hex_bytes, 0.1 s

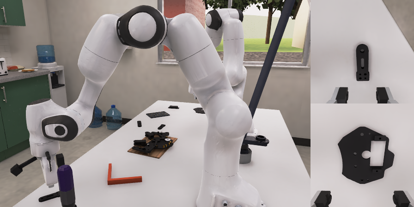R 345 439 1763, 0 100 0, 100 0 9, 80. L -371 475 742, -1 100 0, -50 0 87, 36. Camera 545, 0 26 96, 100 1 0

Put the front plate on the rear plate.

8017FD8278008008000008008008008008008008CC
